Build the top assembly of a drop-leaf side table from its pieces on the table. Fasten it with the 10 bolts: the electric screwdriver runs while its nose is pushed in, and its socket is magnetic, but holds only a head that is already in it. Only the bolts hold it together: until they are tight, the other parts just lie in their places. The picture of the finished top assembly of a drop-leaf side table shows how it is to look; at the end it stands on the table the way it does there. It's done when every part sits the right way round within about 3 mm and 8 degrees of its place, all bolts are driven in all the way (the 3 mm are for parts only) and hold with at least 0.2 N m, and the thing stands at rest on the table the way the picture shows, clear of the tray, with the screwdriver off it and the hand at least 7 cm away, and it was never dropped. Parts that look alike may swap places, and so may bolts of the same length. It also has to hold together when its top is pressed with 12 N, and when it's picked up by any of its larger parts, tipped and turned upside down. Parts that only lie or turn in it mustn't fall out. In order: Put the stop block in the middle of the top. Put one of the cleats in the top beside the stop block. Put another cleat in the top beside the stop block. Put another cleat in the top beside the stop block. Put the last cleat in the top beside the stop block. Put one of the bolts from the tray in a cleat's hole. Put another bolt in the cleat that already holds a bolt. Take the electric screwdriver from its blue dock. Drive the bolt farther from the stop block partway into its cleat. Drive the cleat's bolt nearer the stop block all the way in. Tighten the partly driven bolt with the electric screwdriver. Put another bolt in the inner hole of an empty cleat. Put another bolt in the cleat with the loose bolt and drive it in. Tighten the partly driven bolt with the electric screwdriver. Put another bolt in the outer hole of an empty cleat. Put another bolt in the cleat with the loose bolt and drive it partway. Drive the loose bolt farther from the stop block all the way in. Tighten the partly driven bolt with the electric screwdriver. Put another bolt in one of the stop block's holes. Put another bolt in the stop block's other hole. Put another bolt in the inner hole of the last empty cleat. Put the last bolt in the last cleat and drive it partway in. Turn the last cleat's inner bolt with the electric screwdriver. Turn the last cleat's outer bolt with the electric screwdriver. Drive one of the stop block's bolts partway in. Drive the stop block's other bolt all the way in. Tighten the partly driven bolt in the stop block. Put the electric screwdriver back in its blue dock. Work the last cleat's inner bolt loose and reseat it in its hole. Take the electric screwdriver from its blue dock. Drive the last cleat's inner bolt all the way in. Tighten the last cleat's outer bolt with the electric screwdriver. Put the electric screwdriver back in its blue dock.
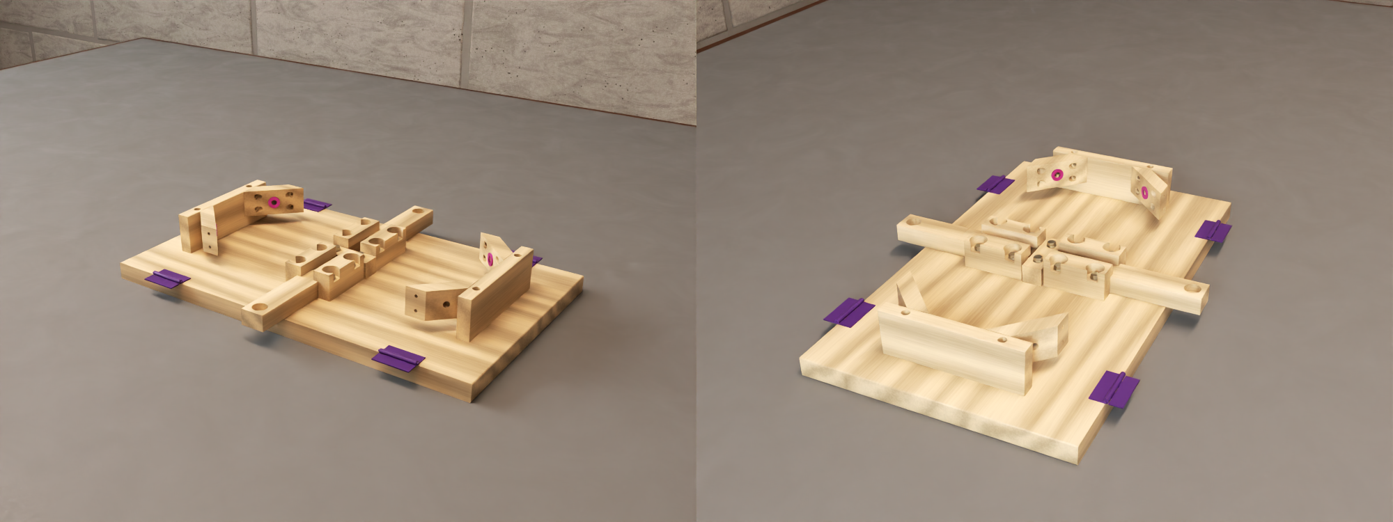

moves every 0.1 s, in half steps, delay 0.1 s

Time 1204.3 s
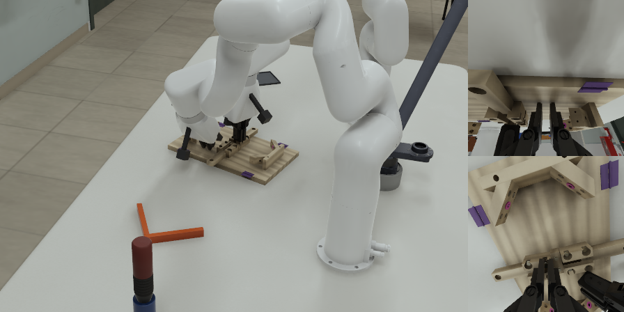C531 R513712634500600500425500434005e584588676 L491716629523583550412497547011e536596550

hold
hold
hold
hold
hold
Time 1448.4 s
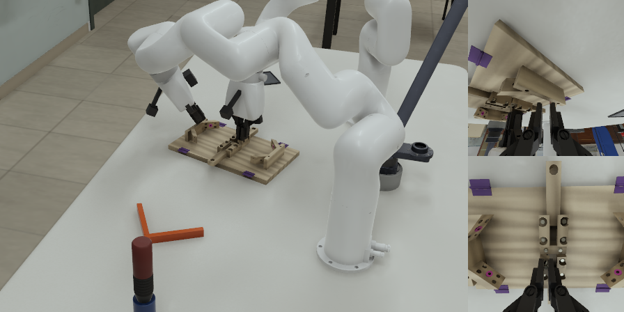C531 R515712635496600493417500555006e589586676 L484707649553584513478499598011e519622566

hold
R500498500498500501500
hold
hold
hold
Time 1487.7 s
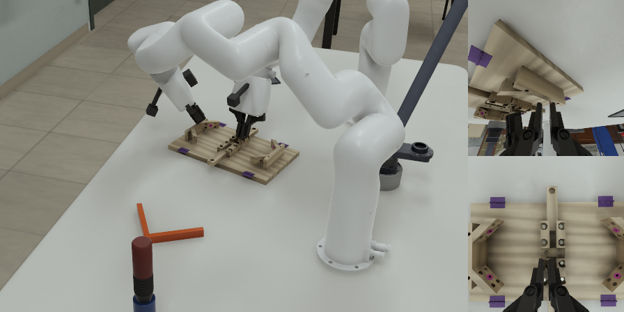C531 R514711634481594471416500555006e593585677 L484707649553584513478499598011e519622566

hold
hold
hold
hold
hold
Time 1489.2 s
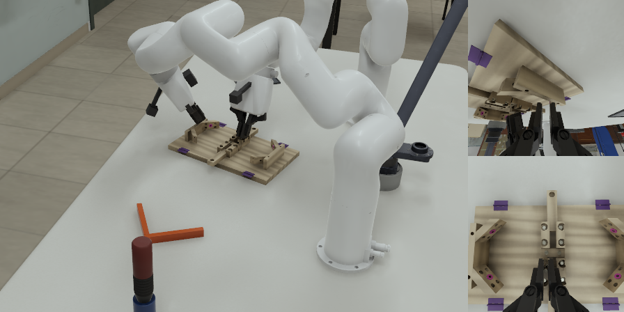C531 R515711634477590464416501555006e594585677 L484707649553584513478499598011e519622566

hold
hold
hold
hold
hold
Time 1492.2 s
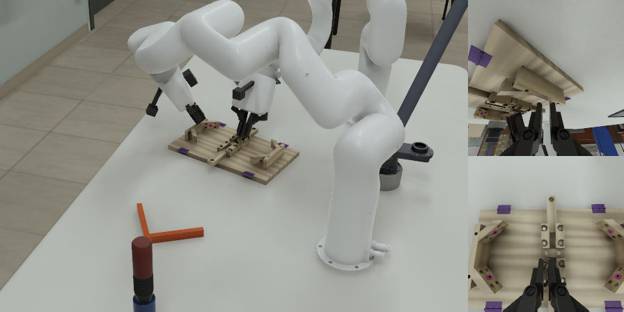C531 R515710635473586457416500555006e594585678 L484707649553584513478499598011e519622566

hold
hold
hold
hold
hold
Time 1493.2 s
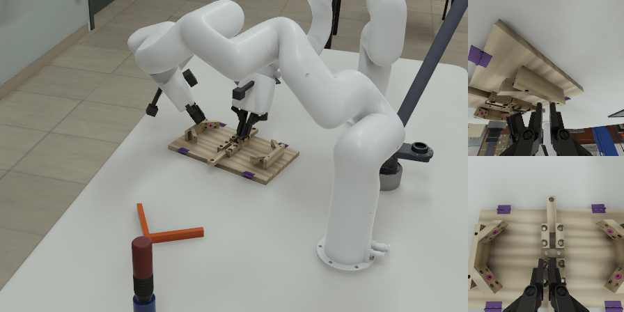C531 R515710635473586457416500555006e594585678 L484707649553584513478499598011e519622566

hold
hold
hold
hold
hold
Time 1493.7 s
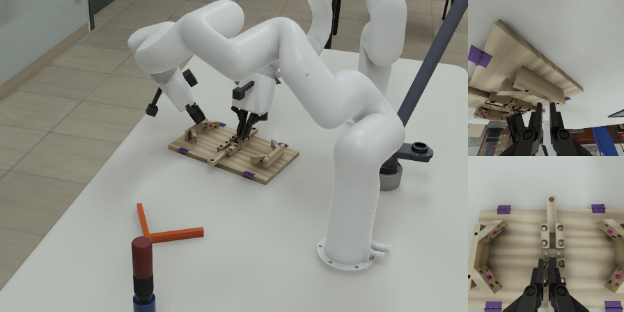C531 R515710635473586457416500555006e594585678 L484707649553584513478499598011e519622566

hold
hold
hold
hold
hold
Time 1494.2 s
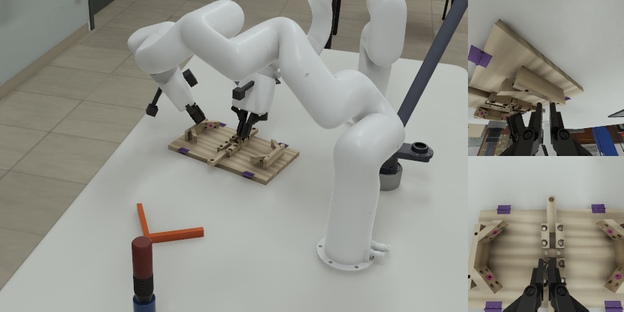C531 R515710635473586457416500555006e594585678 L484707649553584513478499598011e519622566

hold
hold
hold
hold
hold
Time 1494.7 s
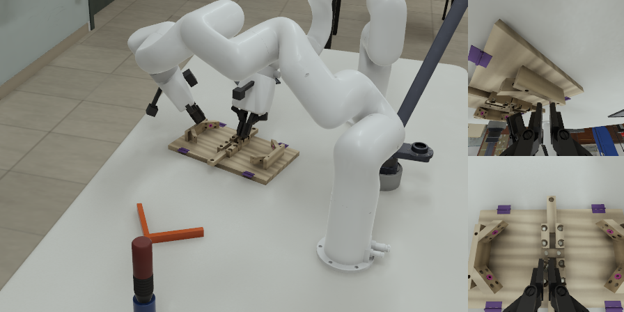C531 R515710635473586457416500555006e594585678 L484707649553584513478499598011e519622566

hold
hold
hold
hold
hold
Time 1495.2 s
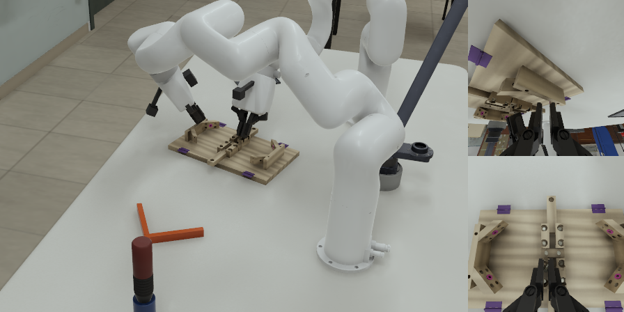C531 R515710635473586457416500555006e594585678 L484707649553584513478499598011e519622566

hold
hold
hold
hold
hold
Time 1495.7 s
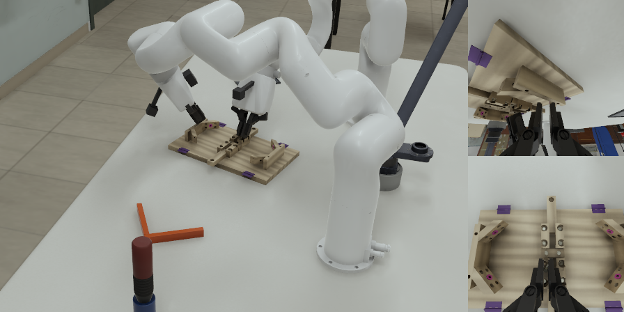C531 R515710635473586457416500555006e594585678 L484707649553584513478499598011e519622566

hold
hold
hold
hold
hold
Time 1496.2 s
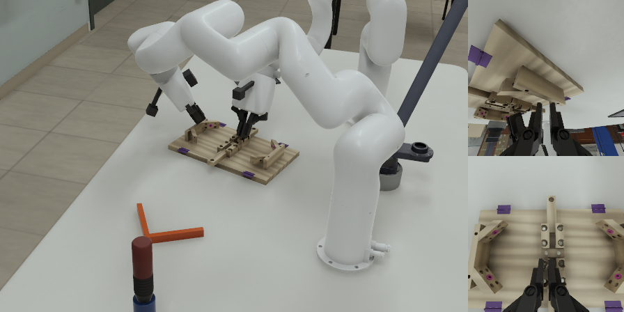C531 R515710635473586457416500555006e594585678 L484707649553584513478499598011e519622566

hold
hold
hold
hold
hold
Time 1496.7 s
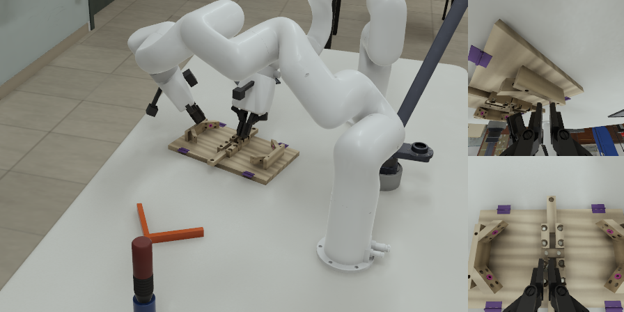C531 R515710635473586457416500555006e594585678 L484707649553584513478499598011e519622566

hold
hold
hold
hold
hold
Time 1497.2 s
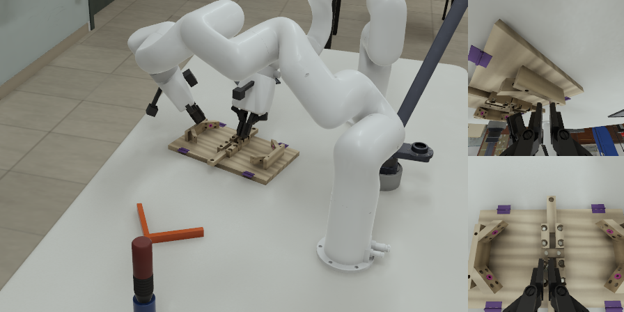C531 R515710635473586457416500555006e594585678 L484707649553584513478499598011e519622566

hold
hold
hold
hold
hold
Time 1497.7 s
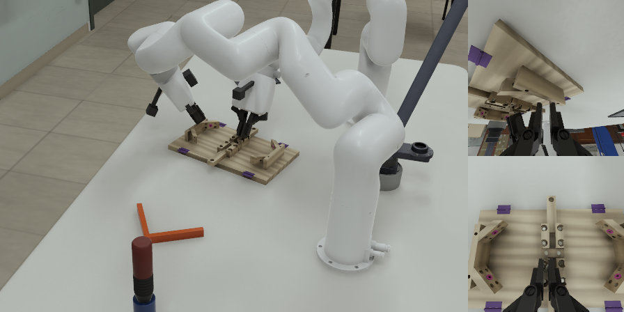C531 R515710635473586457416500555006e594585678 L484707649553584513478499598011e519622566

hold
hold
hold
R499498498
hold
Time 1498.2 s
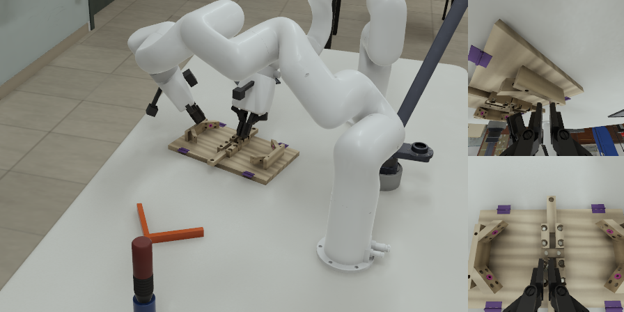C531 R515710635473586457416500555006e594585678 L484707649553584513478499598011e519622566

hold
hold
hold
hold
hold
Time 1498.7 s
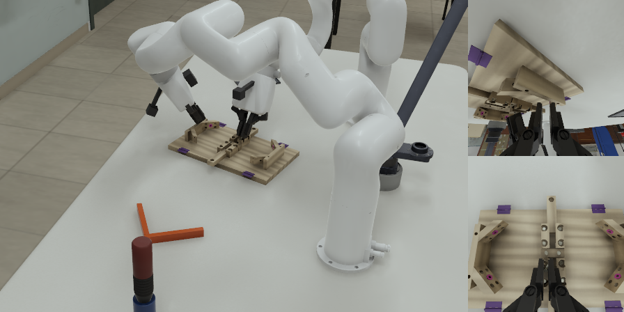C531 R515710635472586457416500555006e594585678 L484707649553584513478499598011e519622566

hold
hold
hold
hold
hold
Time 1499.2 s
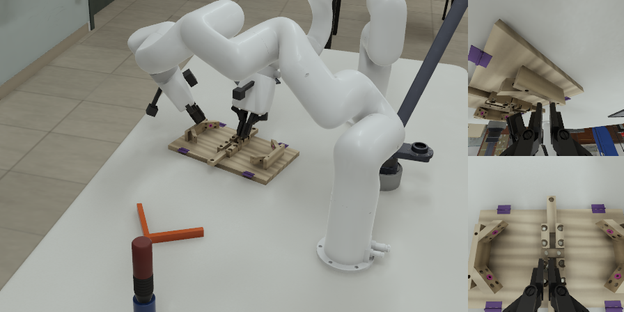C531 R515710635472586457416500555006e594585678 L484707649553584513478499598011e519622566

hold
hold
hold
hold
hold
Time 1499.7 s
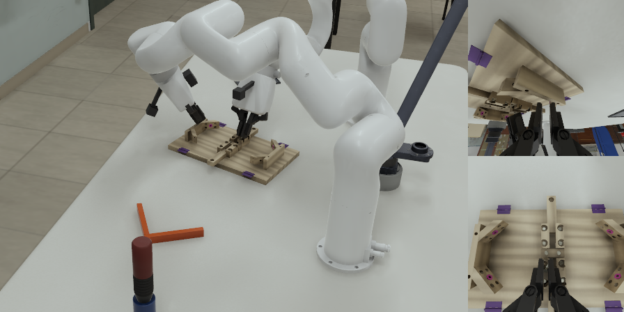C531 R515710635472586457416500555006e594585678 L484707649553584513478499598011e519622566

R497498499500500500500
R497500499505500496500
R497500497510500493500
R497500497512500492500
R497500497512500492500
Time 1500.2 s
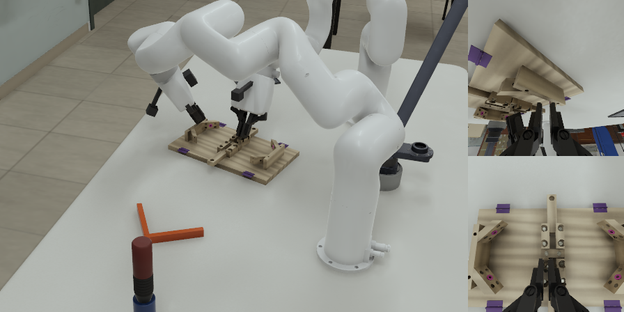C531 R515710634476589462416501554006e593585677 L484707649553584513478499598011e519622566

R497500497510500493500
R499500496513500494500
R499500496513500494500
R498500494512500492500
R496500495512500490500
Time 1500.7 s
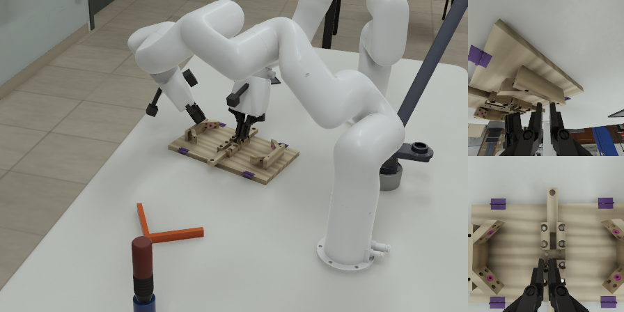C531 R514711633483595474416500555006e593585677 L484707649553584513478499598011e519622566

R497500497512500492500
R497500497511500494500
R499500498509500495500
R499500498509500495500
R499500498509500495500
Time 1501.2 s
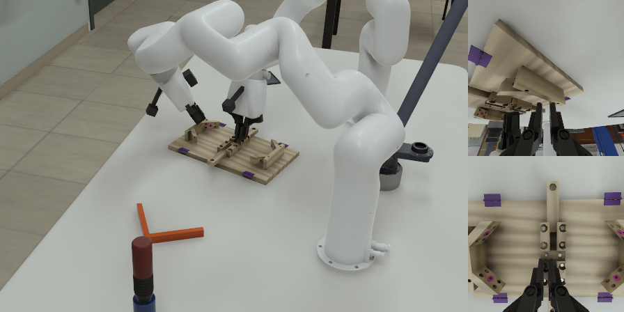C531 R514711633489598482416500555006e591586677 L484707649553584513478499598011e519622566

R499500498508500493500
R499500498507500496500
hold
R500500500502500499500
hold
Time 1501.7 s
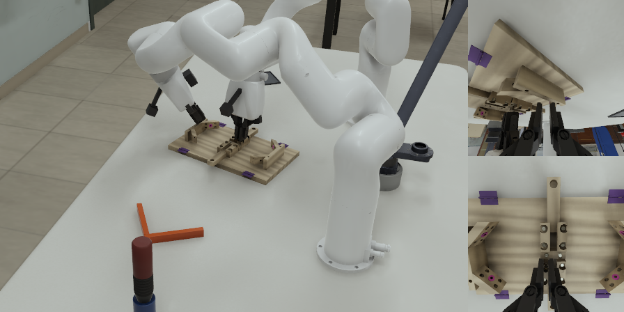C531 R513711632492599488416500555006e590586677 L484707649553584513478499598011e519622566

hold
hold
R500500500502500499514
R500500500502500499508
R500500500500500500500
